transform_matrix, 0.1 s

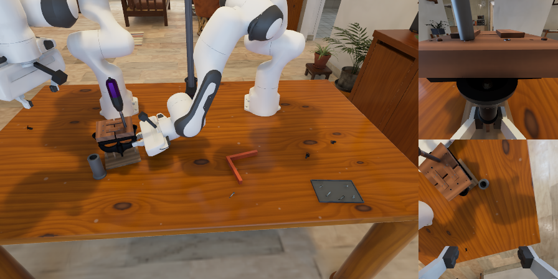R 471 -421 327, -1 0 -100, 94 -35 -1, 80. L 367 -224 64, 26 -95 -19, -96 -27 -1, 12. Camera 1118 3 669, -78 6 -63, 7 100 1
right matrix: 0.350 0.937 -0.008 0.471 0.937 -0.350 0.005 -0.421 0.002 -0.009 -1.000 0.327; gripper: 0.080
left matrix: 0.039 -0.964 0.263 0.367 -0.186 -0.266 -0.946 -0.224 0.982 -0.012 -0.190 0.064; gripper: 0.012

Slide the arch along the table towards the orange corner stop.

left matrix: 0.038 -0.966 0.254 0.364 -0.188 -0.257 -0.948 -0.218 0.981 -0.012 -0.192 0.064; gripper: 0.010
